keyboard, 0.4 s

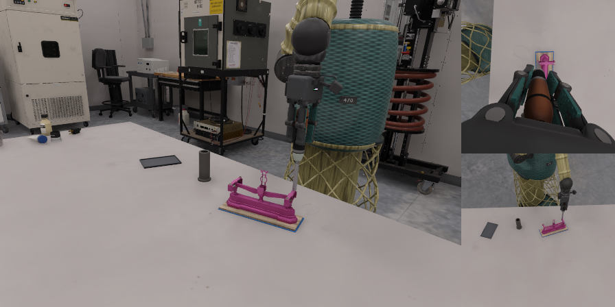R 182 193 738, 0 100 0, -72 0 -69, 28. Camera 429, 1 32 95, 100 -3 0

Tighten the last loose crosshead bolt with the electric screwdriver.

> x28
